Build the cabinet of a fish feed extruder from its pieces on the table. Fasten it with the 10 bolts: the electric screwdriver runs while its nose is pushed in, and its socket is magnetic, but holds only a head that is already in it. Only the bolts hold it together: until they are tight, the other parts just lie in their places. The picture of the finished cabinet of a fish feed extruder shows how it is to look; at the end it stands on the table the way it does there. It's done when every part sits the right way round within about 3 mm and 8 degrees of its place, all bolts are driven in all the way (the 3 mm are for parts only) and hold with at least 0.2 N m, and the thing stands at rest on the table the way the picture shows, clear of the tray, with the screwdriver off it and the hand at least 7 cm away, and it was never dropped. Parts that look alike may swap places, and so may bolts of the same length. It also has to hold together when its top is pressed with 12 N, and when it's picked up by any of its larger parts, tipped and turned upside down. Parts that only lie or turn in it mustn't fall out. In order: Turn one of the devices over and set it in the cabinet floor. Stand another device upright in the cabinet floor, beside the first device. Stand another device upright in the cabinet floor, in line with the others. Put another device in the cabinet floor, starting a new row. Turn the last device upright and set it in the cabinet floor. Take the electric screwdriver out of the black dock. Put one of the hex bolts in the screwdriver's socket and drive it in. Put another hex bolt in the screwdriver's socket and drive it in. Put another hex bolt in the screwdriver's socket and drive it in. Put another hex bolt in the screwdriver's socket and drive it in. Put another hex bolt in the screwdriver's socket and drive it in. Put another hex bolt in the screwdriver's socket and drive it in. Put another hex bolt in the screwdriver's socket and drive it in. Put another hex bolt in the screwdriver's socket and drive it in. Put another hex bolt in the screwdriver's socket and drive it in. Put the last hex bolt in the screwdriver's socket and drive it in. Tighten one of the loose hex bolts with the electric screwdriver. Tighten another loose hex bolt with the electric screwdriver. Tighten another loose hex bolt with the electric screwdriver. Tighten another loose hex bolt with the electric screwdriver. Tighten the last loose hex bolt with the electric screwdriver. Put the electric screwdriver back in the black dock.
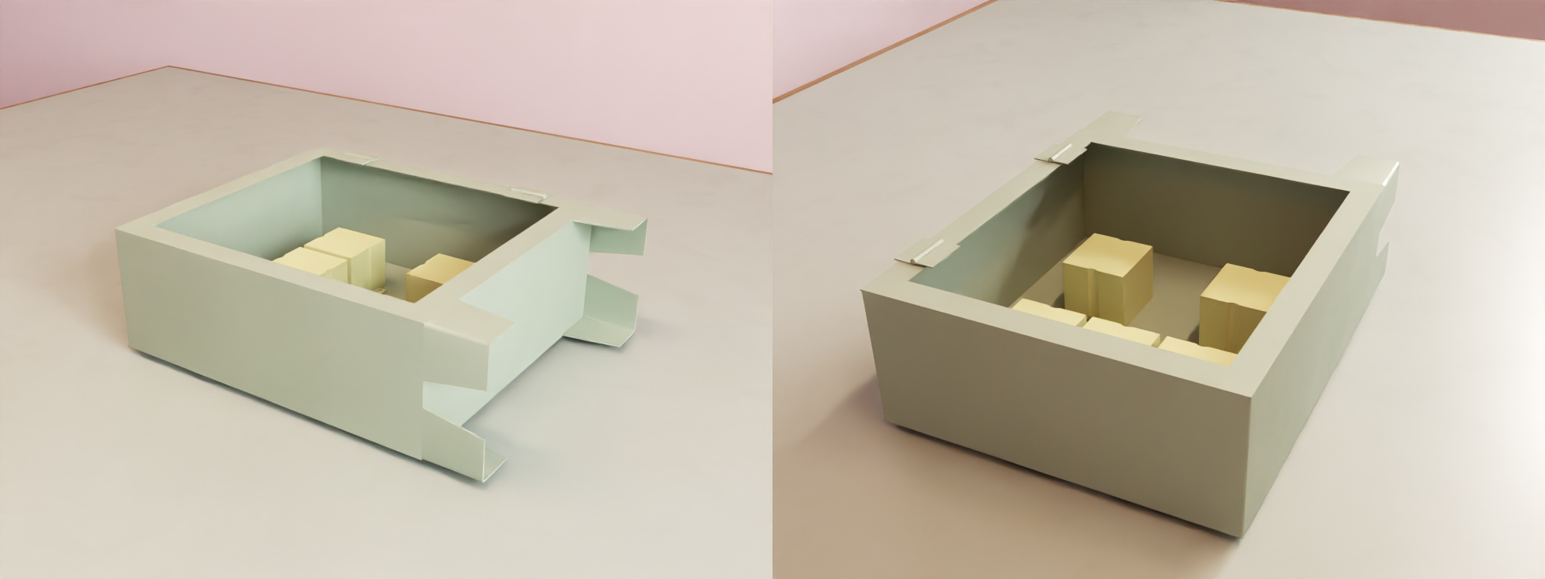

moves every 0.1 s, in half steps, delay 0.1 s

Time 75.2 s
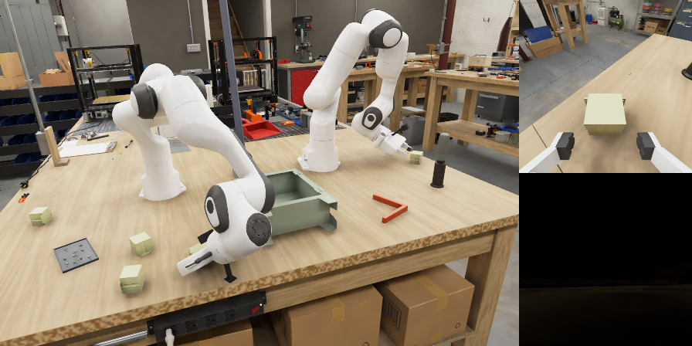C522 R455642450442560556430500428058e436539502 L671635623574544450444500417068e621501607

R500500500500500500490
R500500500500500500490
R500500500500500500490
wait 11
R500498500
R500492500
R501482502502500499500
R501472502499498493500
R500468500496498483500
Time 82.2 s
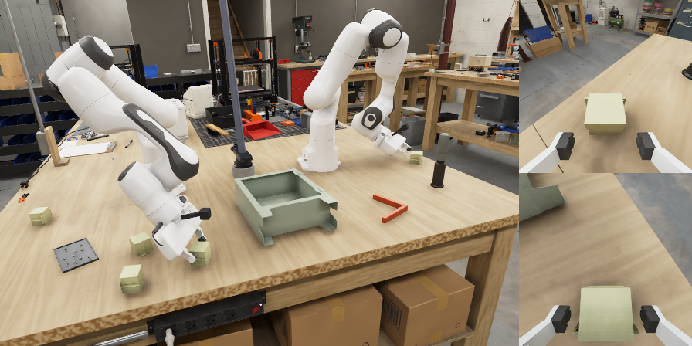C522 R453637451555583490483499401076e374515508 L671635623574544450444500417068e621501608

R507500499507500542495 L500500500
R510496497506500547494e644454540
R510494497506500550500
R507494496507500552495
R509496498506500550500
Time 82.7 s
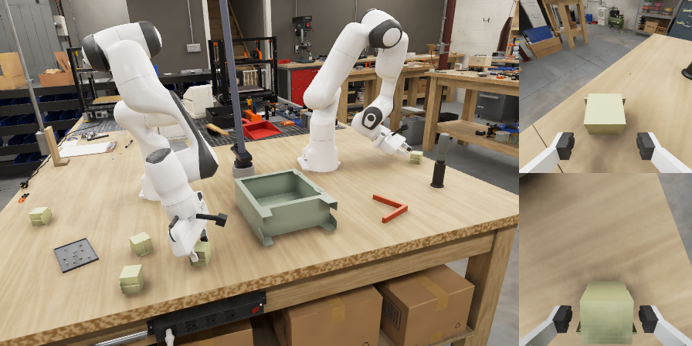C522 R455637451522598496484500401073e407503516 L670635623574544450444500417068e621501608

R507496496506500550500
R507498496507500552500
R506498498507500552500
R507500499507500552500
R507496499507500552503
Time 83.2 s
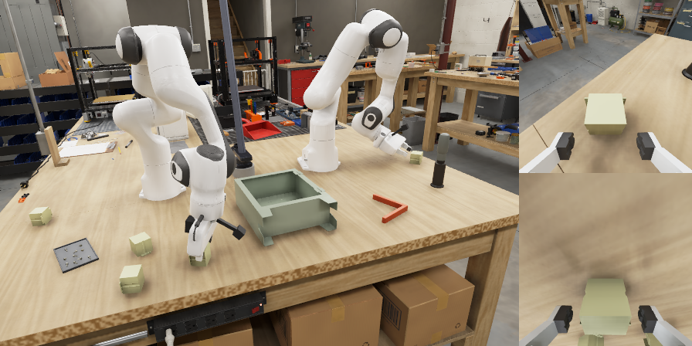C522 R457637450478597504484500401072e427504522 L670635623574544450444500417068e621501608

R509496498507500552500
R509496498506498550495
R510498499507498549500
R507498499506500547494
R506500498507500542504
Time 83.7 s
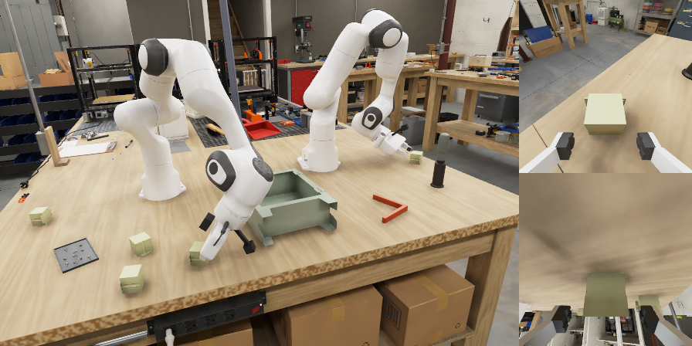C522 R459635450439579510484500401074e442515521 L670635623574544450444500417068e621501608

R506500500506498535514
R504500499504500526500
R504500499503500516500
R499502498502500509488
R500502500
